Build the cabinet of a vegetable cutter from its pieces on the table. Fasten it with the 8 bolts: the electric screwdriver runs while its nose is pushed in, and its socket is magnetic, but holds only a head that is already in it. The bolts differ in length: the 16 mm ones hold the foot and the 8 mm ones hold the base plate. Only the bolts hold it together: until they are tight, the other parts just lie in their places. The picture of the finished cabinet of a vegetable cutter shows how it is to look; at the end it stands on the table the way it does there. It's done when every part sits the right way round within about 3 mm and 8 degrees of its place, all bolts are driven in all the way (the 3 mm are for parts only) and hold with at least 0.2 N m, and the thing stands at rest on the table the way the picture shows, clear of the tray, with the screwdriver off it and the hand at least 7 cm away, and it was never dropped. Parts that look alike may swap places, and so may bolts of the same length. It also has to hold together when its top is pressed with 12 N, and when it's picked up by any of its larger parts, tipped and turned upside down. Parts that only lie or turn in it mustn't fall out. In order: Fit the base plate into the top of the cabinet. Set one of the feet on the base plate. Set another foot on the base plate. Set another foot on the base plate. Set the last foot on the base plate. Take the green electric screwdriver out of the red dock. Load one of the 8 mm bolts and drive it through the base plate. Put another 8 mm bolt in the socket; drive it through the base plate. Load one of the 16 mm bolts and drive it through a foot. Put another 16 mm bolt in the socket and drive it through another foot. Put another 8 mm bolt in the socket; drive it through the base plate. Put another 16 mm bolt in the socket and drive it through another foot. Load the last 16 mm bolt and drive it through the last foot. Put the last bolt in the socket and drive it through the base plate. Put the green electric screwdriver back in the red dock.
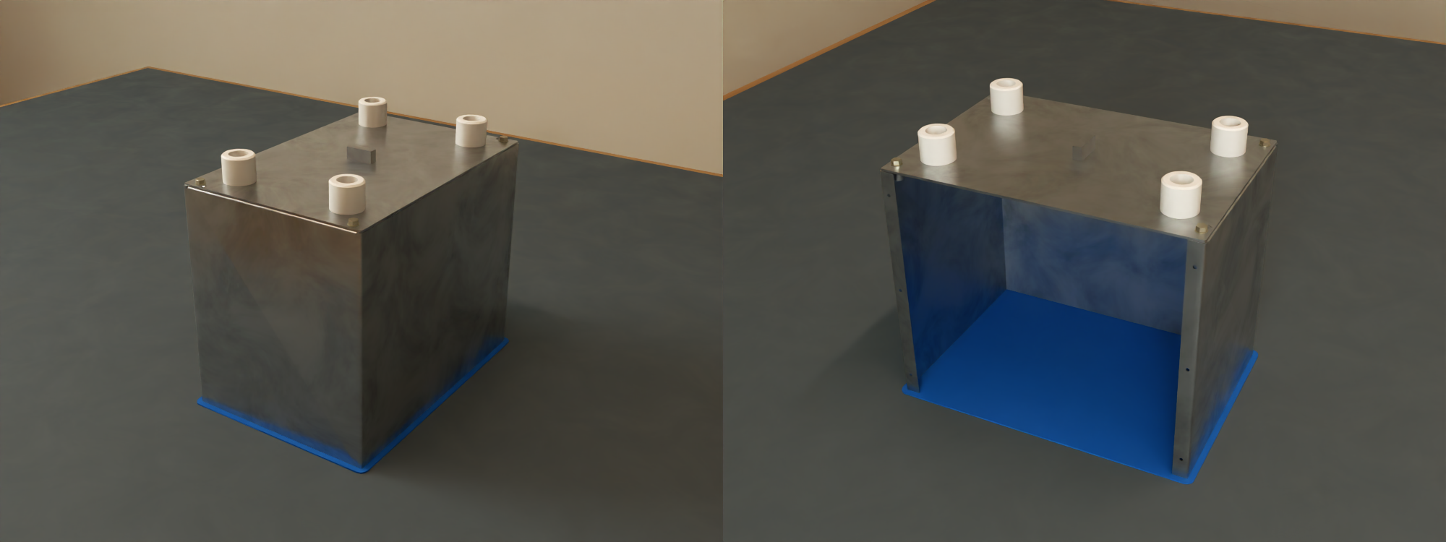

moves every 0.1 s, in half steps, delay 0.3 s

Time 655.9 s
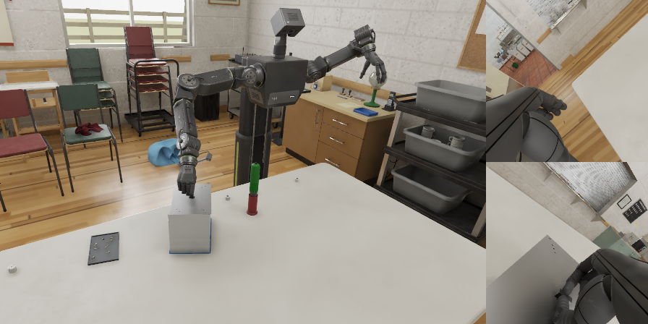C526 R466657491502598480508480402000t515529592i516544591m505538553r492536547l482535543e450581586 L651566611500600500447500585080t513510603i518411604m503410605r489410602l476412586e668540700

hold
hold
hold
hold
hold
Ri503487490
hold
hold
hold
hold
hold
hold
hold
hold
hold
hold
hold
hold
hold
hold
Ri503488491
hold
hold
hold
hold
hold
hold
hold
hold
hold
Rt502518487
hold
hold
hold
hold
hold
hold
hold
hold
hold
hold
hold
hold
hold
Rt502518486
hold
hold
hold
Rt502518487
hold
hold
Ri503488491
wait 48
Ri503488492
hold
hold
Ri503488491
R500494503503500500500
R500494503506500500500
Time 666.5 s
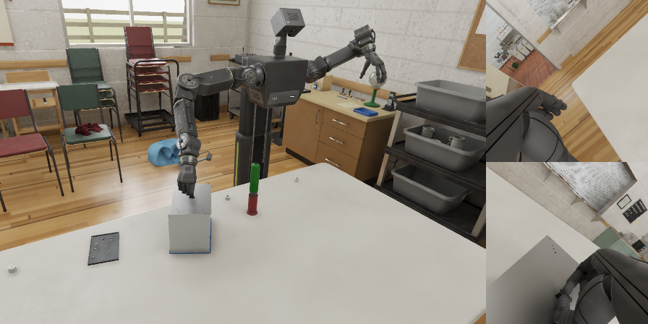C526 R466657491502598480508480402000t515530591i516544592m505538553r492536547l482535543e450581586 L651566611500600500447500585080t513510603i518411604m503410605r489410602l476412586e668540700

R499494504510502501500
R499494504513500501500
R500494506513500501500
R500494506513500501500
hold
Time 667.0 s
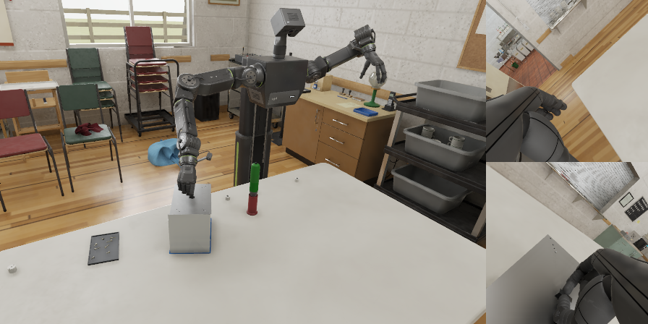C526 R466657491502598483508483402000t515530591i516544592m505538553r492536547l482535543e450581586 L651566611500600500447500585080t513510603i518411604m503410605r489410602l476412586e668540700

R499494507i503486490
R499494504
Rt502516489
R500494503
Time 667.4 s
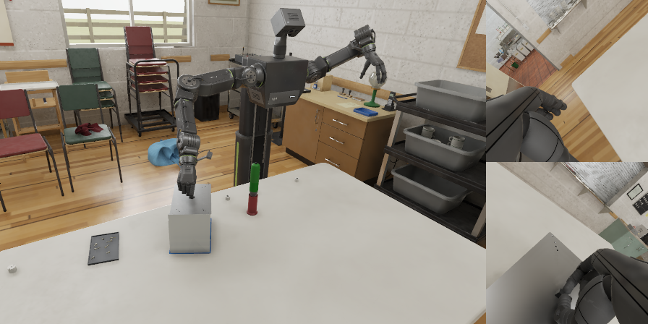C526 R466657492501599489508489401000t515531590i516545592m505538553r492536547l482535543e450582586 L651566611500600500447500585080t513510603i518411604m503410605r489410602l476412586e668540700

R501494501
Ri503486489
R503496503
R503494506
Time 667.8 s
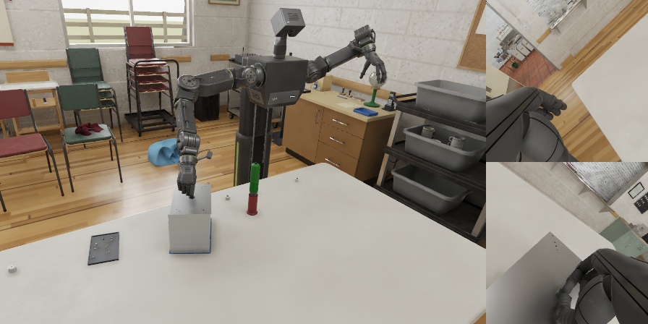C526 R466656492501600490508490401000t515532590i516545593m505538553r492536547l482535543e450582586 L651566611500600500447500585080t513510603i518411604m503410605r489410602l476412586e668540700

R501494507
hold
R500494508
R499494507
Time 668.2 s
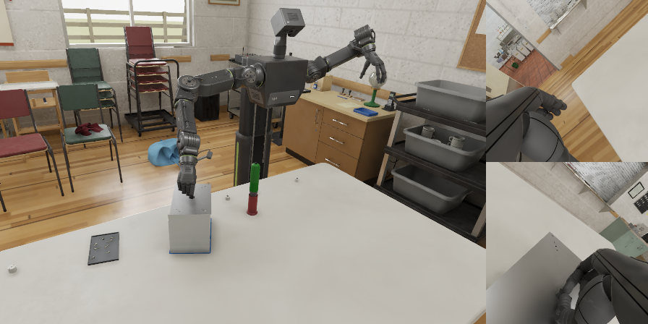C526 R466657492501600490508490401000t515532590i516545593m505538553r492536547l482535543e450582586 L651566611500600500447500585080t513510603i518411604m503410605r489410602l476412586e668540700

R497494506t502515490
R497494503i504484488
R499494501t502514490
hold
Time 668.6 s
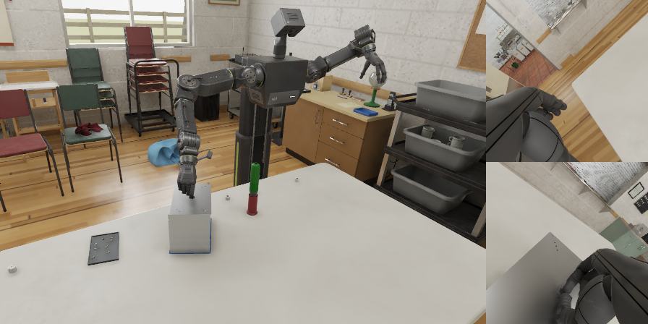C526 R466656492501600490508490401000t515532590i516546593m505538553r492536547l482535543e450582586 L651566611500600500447499585080t513510603i518411604m503410605r489410602l476412586e668540700

hold
R500494503
hold
hold
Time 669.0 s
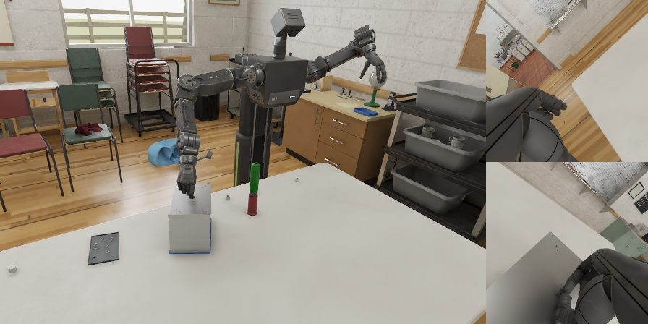C526 R466656492501600490508490401000t515532590i515546593m505538553r492536547l482535543e450582586 L651566611500600500447500585080t513510603i518411604m503410605r489410602l476412586e668540700

hold
hold
hold
Ri504485487
hold
hold
Rt502514491
hold
hold
hold
hold
Rt501515491
hold
hold
hold
hold
Ri504484487
Rt501514491
hold
hold
hold
hold
hold
hold
hold
hold
hold
hold
Ri504484486
hold
hold
hold
hold
Rt501514492
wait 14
R501496504t500512493i503486488
Rt500505498i501493496
Rt500499500i500501500
hold
Rt500498500i500502500
Rt500497500i500503500
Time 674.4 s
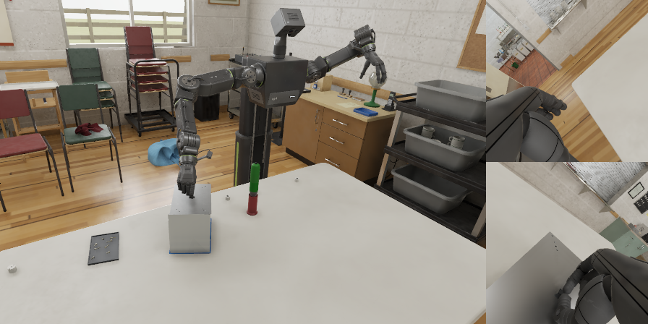C526 R466656492501600490508490401000t515531591i516545592m505538553r492536547l482535543e450582586 L651566611500600500447500585080t513510603i518411604m503410605r489410602l476412586e668540700

Rt500495500i499506500m500500501r500499501l500500501
Rt500493500i499508499m500499505r500498503l501498502
R500498503t500496500m500498506r500499505l500498504
Rm500499506r500499504l500499503
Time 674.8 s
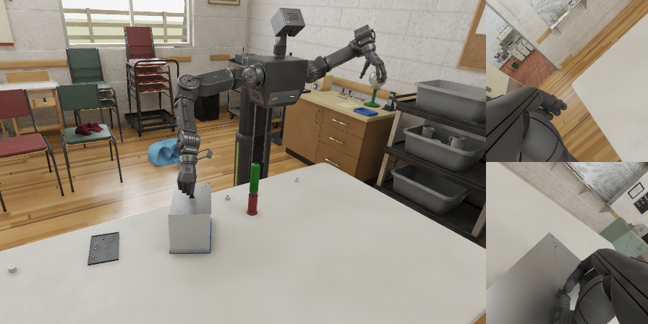C526 R466656492501600490508490401001t515529591i516548592m505538553r492536547l482535543e450582586 L651566611500600500447500585080t513510603i518411604m503410605r489410602l476412586e668540700

Ri500501500m500500505l500500502
Rr500500502l500500501
Rr500500502l500500501
Rm500500501l500500501
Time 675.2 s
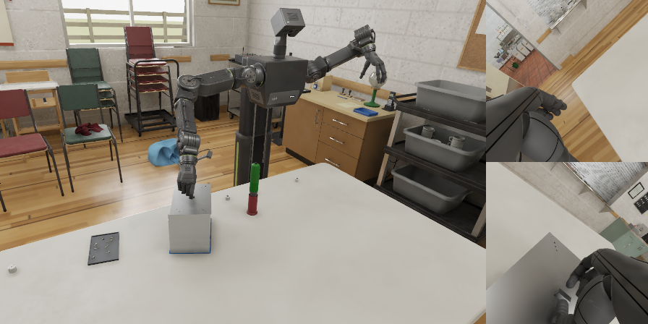C526 R466656492501600490508490401008t515524591i515555591m505536559r492534551l482533546e450582586 L651566611500600500447500585080t513510603i518411604m503410605r489410602l476412586e668540700

R500496503r500500502l501500503
R500490503r500500502
R501484504500498500500
R509470506500496500500
R517454508503492500500
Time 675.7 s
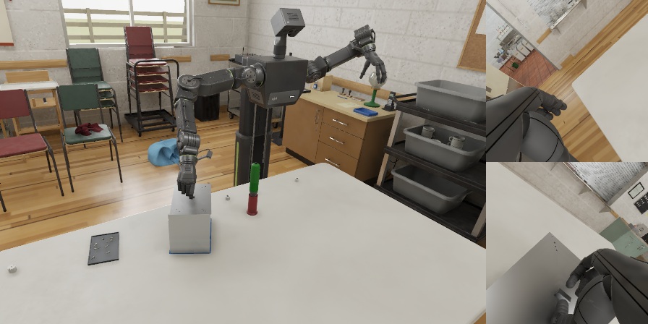C526 R466656492501600490508490401009t515524590i515555591m505536562r492534554l482533548e450582586 L651566611500600500447500585080t513510603i518411604m503410605r489410602l476412586e668540700

R540438514503488500500
R561430521504482501500
R587428529504478501500
R604428534504478501500
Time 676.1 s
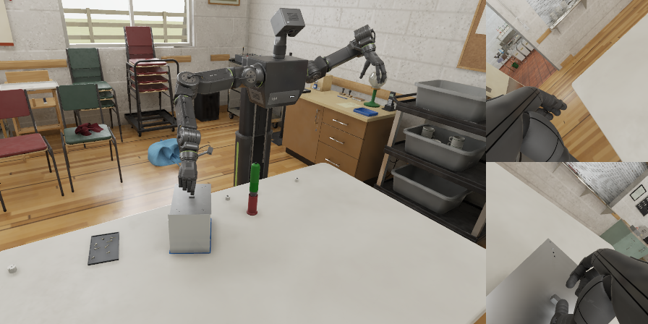C526 R467651492501600491511491401009t515524590i515555591m505536562r492534556l483533550e450579586 L651566611500600500447500585080t513510603i518411604m503410605r489410602l476412586e668540700

R618432540504478501500
R623438543504480501500
R628442544506480500500
R629446543504482499500
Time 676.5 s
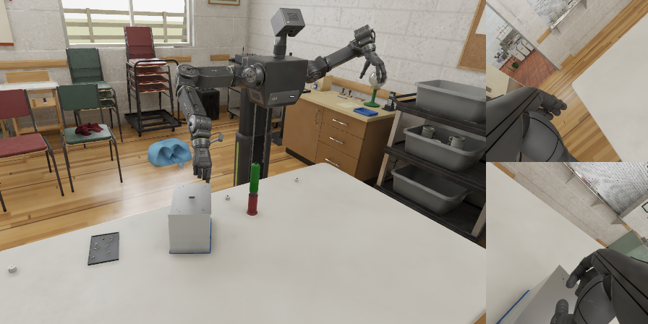C526 R479641496501600493520493402009t515524590i515555591m505536562r492534556l483533550e449572587 L651566611500600500447500585080t513510603i518411604m503410605r489410602l476412586e668540700

R629450543504482499500
R630454541503482500500
R632458543504480501500e539608463
R633462541504478501500
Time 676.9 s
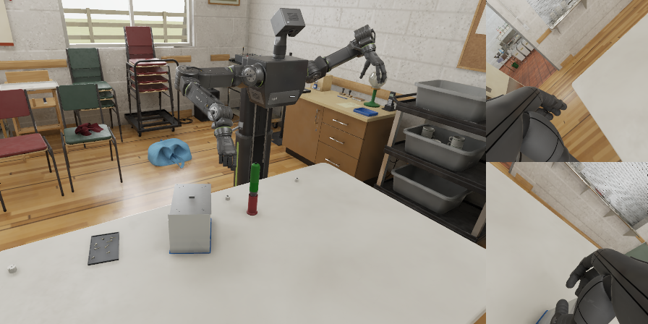C526 R499632503500600496531496405009t515524590i515555591m505536562r492534556l483533550e449572587 L651566611500600500447500585080t513510603i518411604m503410605r489410602l476412586e668540700

R621472537506476500500
R604482532506476500500
R572492523504480501500e544532470
R544498518503486500500
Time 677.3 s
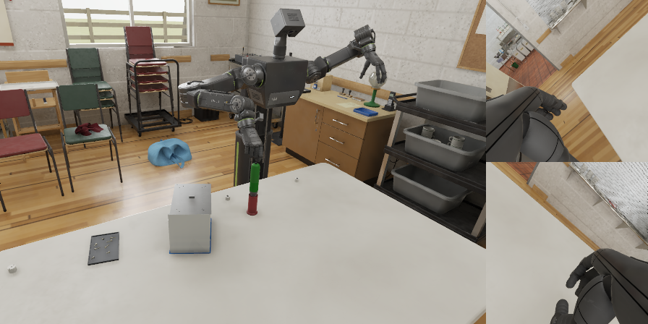C526 R523624510500600498543498410009t515524590i515555591m505536562r492534556l483533550e454587582 L651566611500600500447500585080t513510603i518411604m503410605r489410602l476412586e668541700

R520500511500492500500
hold
hold
hold
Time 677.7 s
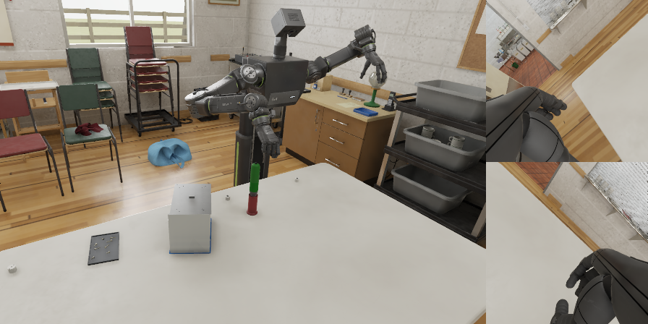C526 R535623513499600501552501415009t515524590i515555591m505536562r492534556l483533550e462595576 L652566611500600500447500585080t513510603i518411604m503410605r489410602l476412586e668540700

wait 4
B500499500
B500496500
B500490500
B500483500
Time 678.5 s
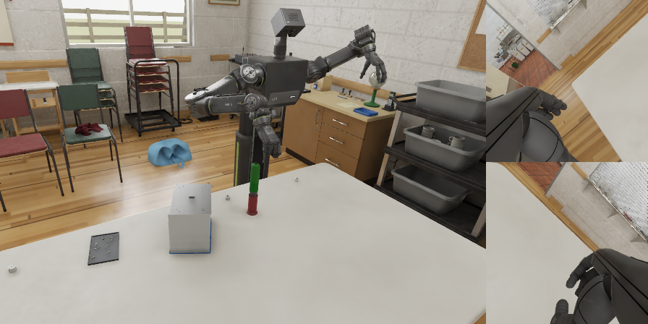C526 R536623514500600500553500415009t515524590i515555591m505536562r492534556l483533550e463595576 L652566611500600500447500585080t513510603i518411604m503410605r489410602l476412586e668540700

B500477500
B500471500
B500465500
B500460500
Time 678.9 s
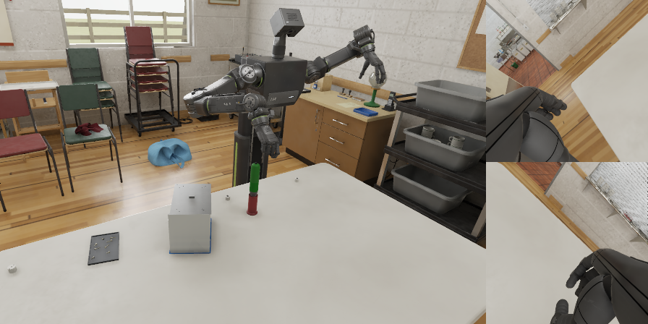C526 R534623513499600500553500415009t515524590i515555591m505536562r492534556l483533550e459595574 L650567610499600500447500585080t513510603i518411604m503410605r489410602l476412586e665540698

B500455499
B500450499
B500446500
B500442500
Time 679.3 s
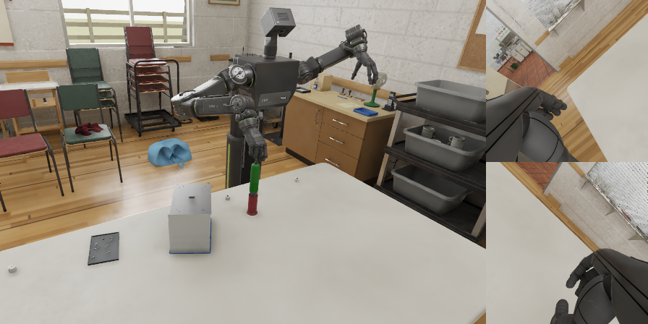C526 R521623505500600500553500415009t515524590i515555591m505536562r492534556l483533550e448595567 L637567602499600500447500585080t513510603i518411604m503410605r489410602l476412586e653540690

B499438500
B499435499
B500433499
B500431500
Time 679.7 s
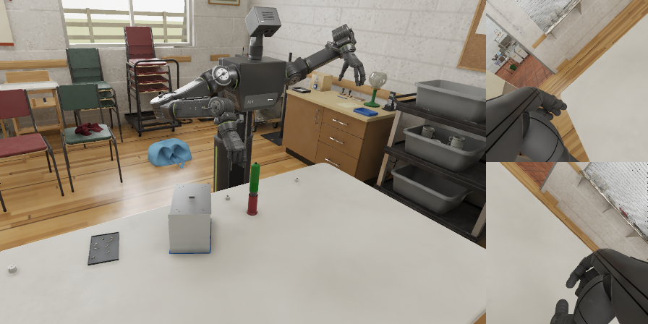C526 R503623493500600500553500415009t515524590i515555591m505536562r492534556l483533550e429595555 L618566590499600500447500585080t513510603i518411604m503410605r489410602l476412586e634540679

B500429500
B500428500
B500428499
B500429499
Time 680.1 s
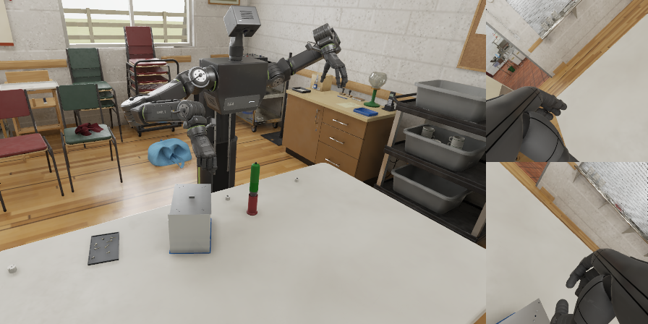C526 R479623478500600500553500415009t515524590i515555591m505536562r492534556l483533550e406595541 L595566576500600500447500585080t513510603i518411604m503410605r489410602l476412586e611540664

B500430499
B500431500
B499433500
B500435500
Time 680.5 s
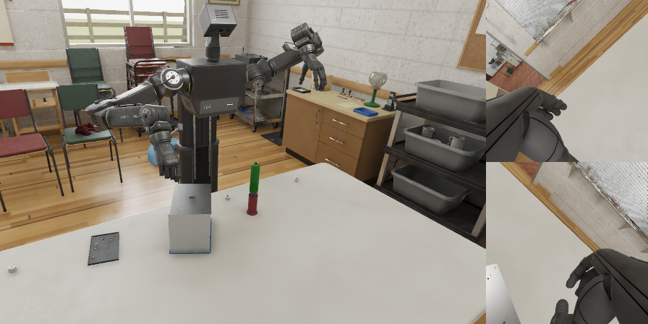C526 R453623463500600500553500415009t515524590i515555591m505536562r492534556l483533550e380595525 L569566559500600500447500585080t513510603i518411604m503410605r489410602l476412586e586540648

B500438500
B500442500
B499446499
B500451499
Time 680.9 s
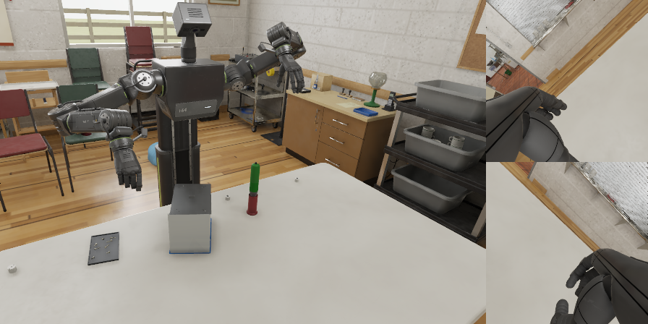C526 R429623448500600500553500415009t515524590i515555591m505536562r492534556l483533550e356595510 L545566545500600500447500585080t513510603i518411604m503410605r489410602l476412586e562540633

B500455500
B500460500
B500466500
B500472500
